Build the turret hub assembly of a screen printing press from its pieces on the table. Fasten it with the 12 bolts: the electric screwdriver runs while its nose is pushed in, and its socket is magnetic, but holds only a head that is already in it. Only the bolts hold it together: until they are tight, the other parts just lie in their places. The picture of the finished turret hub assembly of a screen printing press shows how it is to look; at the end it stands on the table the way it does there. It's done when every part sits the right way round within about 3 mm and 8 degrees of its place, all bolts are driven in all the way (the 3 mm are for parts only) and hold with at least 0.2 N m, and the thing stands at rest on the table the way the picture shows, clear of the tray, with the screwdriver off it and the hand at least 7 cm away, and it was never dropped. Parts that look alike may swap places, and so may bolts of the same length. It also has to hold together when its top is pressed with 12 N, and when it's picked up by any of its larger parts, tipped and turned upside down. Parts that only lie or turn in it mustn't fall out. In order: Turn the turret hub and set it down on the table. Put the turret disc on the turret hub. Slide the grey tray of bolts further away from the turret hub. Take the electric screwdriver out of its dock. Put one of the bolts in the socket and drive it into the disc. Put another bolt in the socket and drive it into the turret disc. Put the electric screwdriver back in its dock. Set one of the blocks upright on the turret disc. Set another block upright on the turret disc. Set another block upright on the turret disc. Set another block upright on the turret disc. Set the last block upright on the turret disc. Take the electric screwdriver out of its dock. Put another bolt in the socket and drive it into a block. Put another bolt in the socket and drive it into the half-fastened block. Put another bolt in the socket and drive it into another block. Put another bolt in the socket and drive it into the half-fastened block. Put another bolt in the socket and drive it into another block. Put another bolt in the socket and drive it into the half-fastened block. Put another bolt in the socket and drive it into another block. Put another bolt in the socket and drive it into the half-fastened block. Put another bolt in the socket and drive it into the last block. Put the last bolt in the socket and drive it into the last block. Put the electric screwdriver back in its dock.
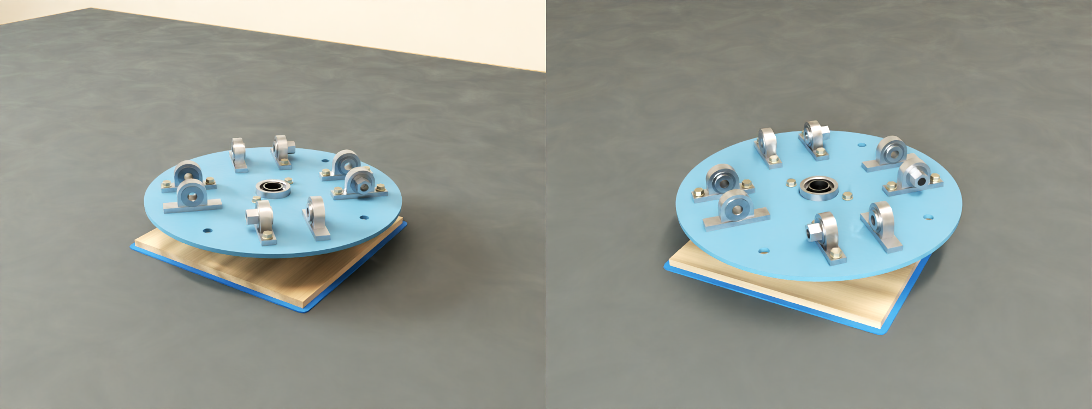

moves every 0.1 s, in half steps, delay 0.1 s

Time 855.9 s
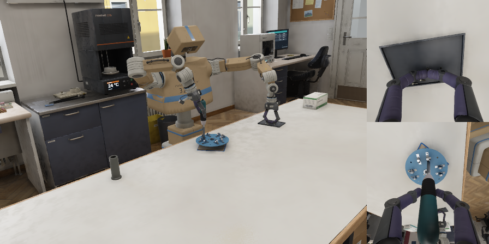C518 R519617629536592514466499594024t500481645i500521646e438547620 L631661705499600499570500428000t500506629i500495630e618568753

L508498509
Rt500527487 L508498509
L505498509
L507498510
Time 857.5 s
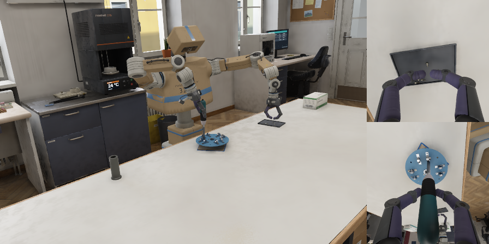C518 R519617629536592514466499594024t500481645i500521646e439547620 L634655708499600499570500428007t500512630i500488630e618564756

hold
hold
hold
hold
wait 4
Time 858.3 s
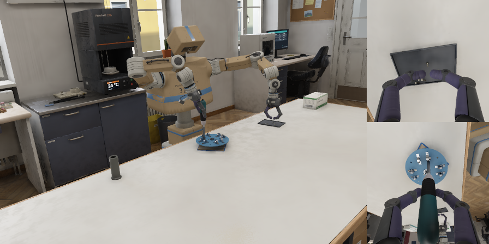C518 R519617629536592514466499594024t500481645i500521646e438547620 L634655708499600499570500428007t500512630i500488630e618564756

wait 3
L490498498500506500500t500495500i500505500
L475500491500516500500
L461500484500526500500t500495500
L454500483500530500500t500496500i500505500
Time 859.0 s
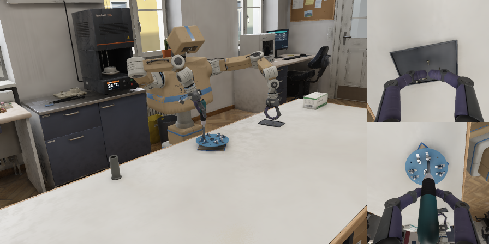C518 R519617629536592514466499594024t500481645i500521646e438547620 L632656707499600500565500424000t500508630i500491630e618564755

L455500484500528500500t500499499i500503498
L462498489499522501500t500497498i500506497
L472498493500516503500t500495497i500509495
L482498495500512500500t500495497
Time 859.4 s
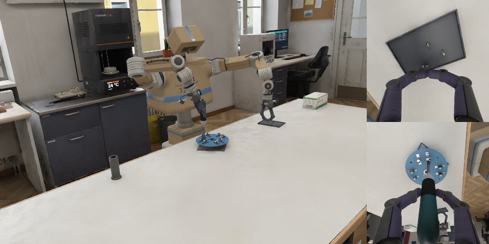C518 R519617629536592514466499594024t500481645i500521646e439547620 L623656703499600499549500413000t500507630i500494630e617564753

L489498497500508500500
hold
hold
hold
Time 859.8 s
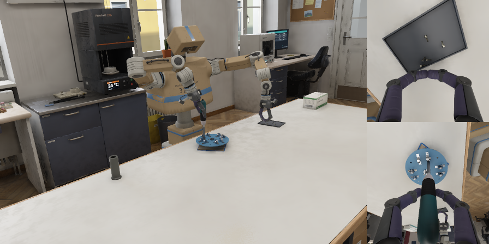C518 R519617629536592514466499594024t500481645i500521646e439547620 L621656702499600500544500410000t500506629i500494630e616564752

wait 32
L503496506500496500500i500507496
L518496511500482500500t500499498i500503497
L533494515500468500500t500503500i500498499
L540494520500462500500t500506501i500494501
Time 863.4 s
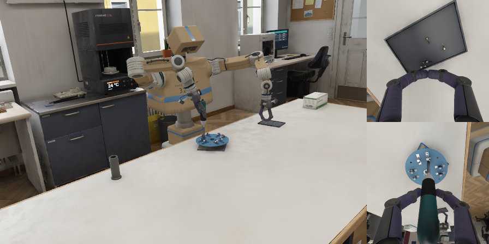C518 R519617629536592514466499594024t500481645i500521646e439547620 L622656703499600500549500413000t500506629i500494630e617564752

L542494521500462500500i500495501
L535496517500470500500
L529496514500474497500
L519496512500482497500
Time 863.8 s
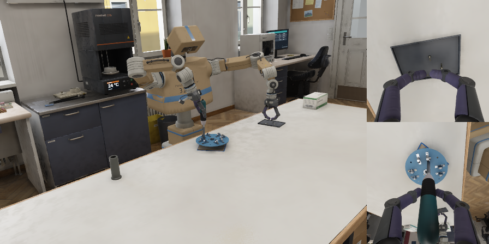C518 R519617629536592514466499594024t500481645i500521646e438547620 L631655707498600499570501428006t500512630i500489631e618565755

L510496507500488500500
L504496504e496496493
hold
hold
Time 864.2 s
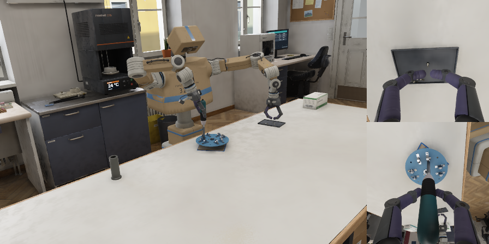C518 R519617629536592514466499594024t500481645i500521646e438548620 L634655708498600499577501436007t500512630i500489631e618565756

hold
hold
hold
hold
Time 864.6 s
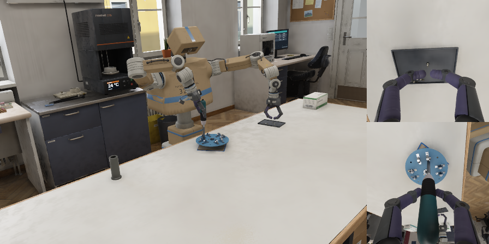C518 R519617629536592514466499594024t500481645i500521646e438548620 L634655709499600499577501436007t500512630i500489631e618564756

hold
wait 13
L497508503499502499500
L497520503499506499500
L500524503501506499500
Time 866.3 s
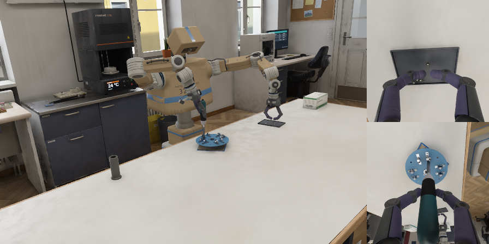C518 R519617629536592514466499594024t500481645i500521646e438548620 L634657709499600499576500435007t500512630i500489631e618565756

L499518501501504499500
L499514501500504500500
L499508501
L498506504
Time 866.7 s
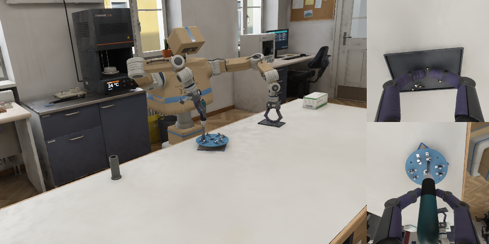C518 R519617629536592514466499594024t500481645i500521646e438548620 L635661708499600500573501432007t500512630i500489631e618567755

L497506503
hold
L499500501
hold
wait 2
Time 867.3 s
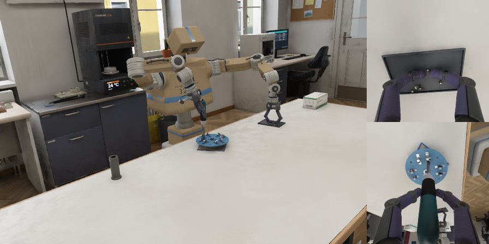C518 R519617629536592514466499594024t500481645i500521646e438548620 L634662709499600500573500432006t500512630i500489630e618568755

Lt500496500i500503500
Lt500495500i500505500
Lt500495500
L497500503t500496501i500504501
Lt500501500i500501500
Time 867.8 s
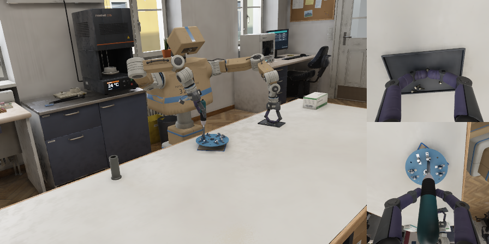C518 R519617629536592514466499594024t500481645i500521646e438548620 L635662708499600500573500432000t500507630i500493630e618568755

Lt500499498i500504497
hold
Lt500497499i500504498
L499496501
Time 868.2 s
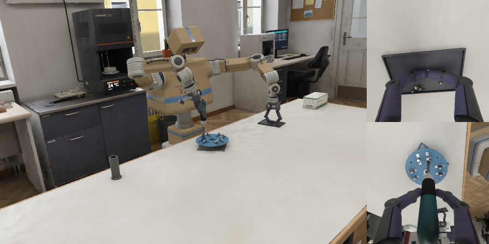C518 R519617629536592514466499594024t500481645i500521646e438548620 L634662709499600500573500432000t500508629i500493629e618568755

L499492501
L499488501
L497484503
L497482503
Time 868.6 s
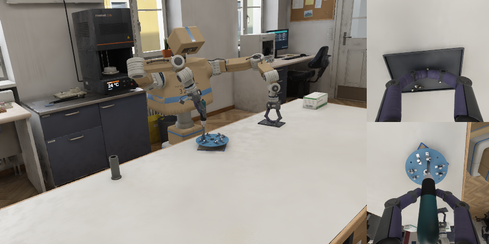C518 R519617629536592514466499594024t500481645i500521646e438548620 L634661708499600500573500432000t500507630i500493630e618568755

L500486503
L499492501
hold
hold
hold
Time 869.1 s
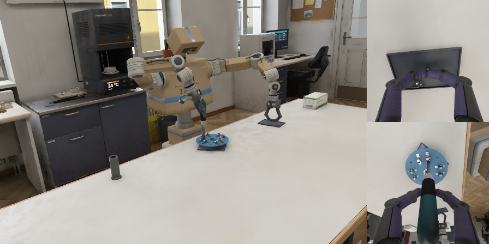C518 R519617629536592514466499594024t500481645i500521646e438548620 L634659709499600500573500432000t500507630i500493630e618567756

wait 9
R499494501 L499492501499498499500
R499490501 L499486501497496500500
R497482503 L494478500496492501500
R497474503 L489474497496486504500
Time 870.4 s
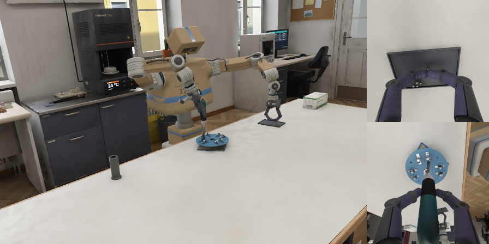C518 R519616629536592514466499594024t500481645i500521646e438548620 L635658708499600499574500433000t500507630i500493630e618566757

R500464503 L483474491491476505500
R504456504 L476478486488466508500
R512450508e519468512 L472484485484460509500
R522452512 L469490485483456511500
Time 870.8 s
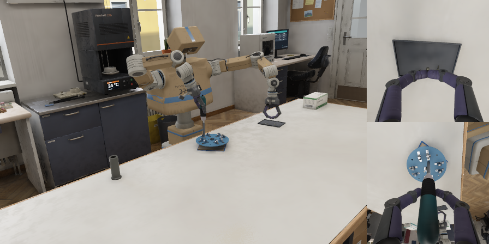C518 R520610630536592514466499594024t500481645i500521646e439545622 L631653706496600492585499447000t500507630i500493630e619565760

R535460523 L468492483481454512500
R546472529 L468494480482454513500
R554478532 L468492480484454515500
R557484532 L468492480485456516500
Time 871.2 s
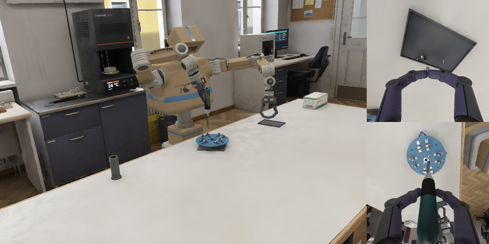C518 R527602634536592514466499594024t500481645i500521646e446539624 L624652702493597478598502478000t500507630i500493630e621568768

R557488529 L468492480485458519500
R557488529 L470492482484456521500
R557488532 L470492482485456522500
R558488533 L468490480485458522500
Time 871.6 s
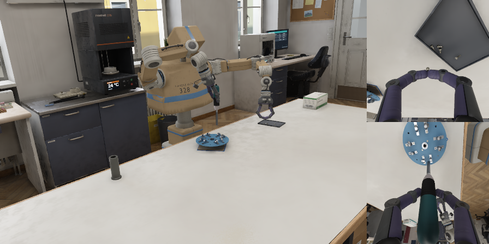C518 R540600640535593514466499594024t500481645i500521646e459536628 L618651697490593464598514510000t500507630i500493630e622572774

R557488532 L468490480484460523500
R555488530 L468492480485460525500
R553488528 L468492480488460528500e499514514
R546490523500500500500 L468492480486462529500
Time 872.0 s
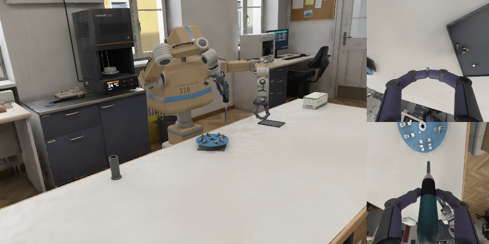C518 R553598647535593514466499594024t500481645i500521646e472535635 L611650692488586451586534538000t500507630i500493630e622576779

R536492521 L467492482486464529500
R529492520 L468492483487464531500
R519492515 L467490482487464533500
R512492510 L467492482487464533500
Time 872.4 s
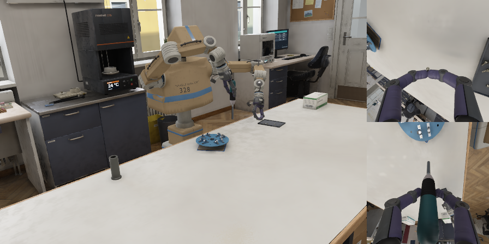C518 R563597652535593514466499594024t500481645i500521646e481534642 L604648688485578439563555555000t500507630i500493630e622580782

R505494506 L467490482487466533500
L467490482487468536500
R497496503 L470492479489470538500
L470494479489470538500
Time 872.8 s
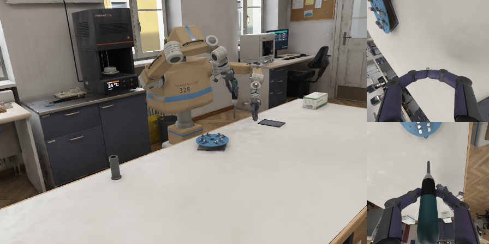C518 R565596653535593514466499594024t500481645i500521646e484534644 L597647683483568429531572562000t500507630i500493630e621585785

L468494480489472538500e497522503
L467492482489474541500
L467492482487474542500
L467492482489476541500
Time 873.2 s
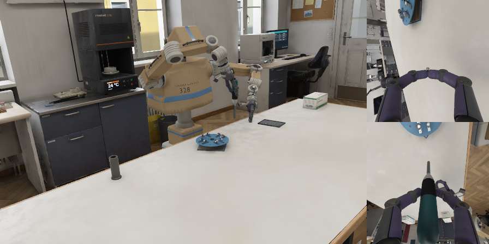C518 R565596653535593514466499594024t500481645i500521646e484534644 L591645678481557420494581559000t500507630i500493630e620590786

L467492482490476542500
L468490480490478545500
L467492479490482545500
L465496480490482545500
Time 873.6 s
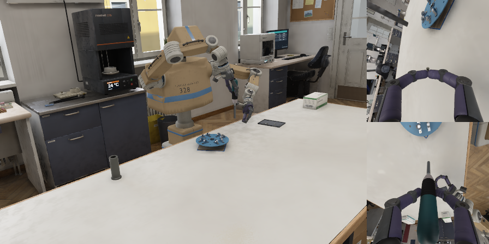C518 R565596653535593514466499594024t500481645i500521646e484534644 L584643674479544413459577549000t500507630i500493630e619597785

L465494480490482545500
L465492480490484545500e486538485
L465494480490486545500
L468494480490488548500
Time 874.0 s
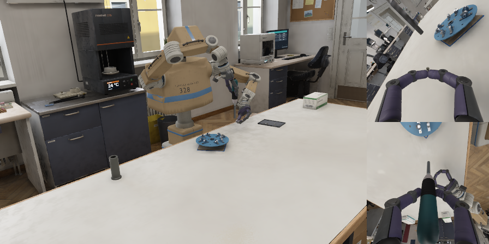C518 R565596653535593514466499594024t500481645i500521646e484534644 L577642669478530407429561537000t500507630i500493630e616605783

L470492479490490548500
L467494479491492549500
L467492479491492549500
L470492479491492544500e474538478
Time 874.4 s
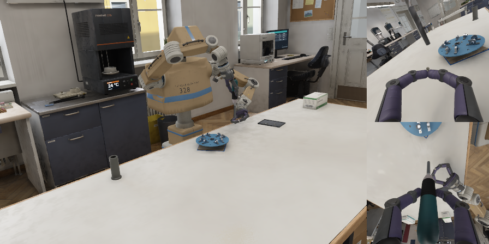C518 R565596653535593514466499594024t500481645i500521646e484534644 L570640663477514404408529526000t500507630i500494630e610617779

L471494478491494538500
L474496478495496532500
L480496478495496524500
L485496475497498514500
